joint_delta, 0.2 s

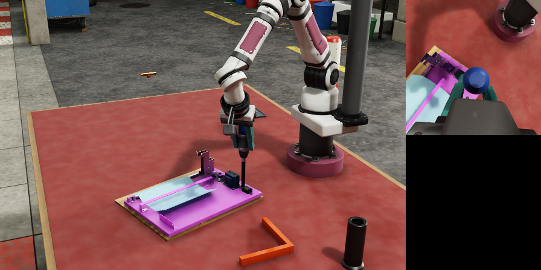R joints -27 30 102 -37 90 138, 282 97 915, -31 -36 -88, -75 66 0, 29. Camera 795 1218 1456, -31 -87 -38, -94 34 -2

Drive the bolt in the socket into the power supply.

R500497502503499499471
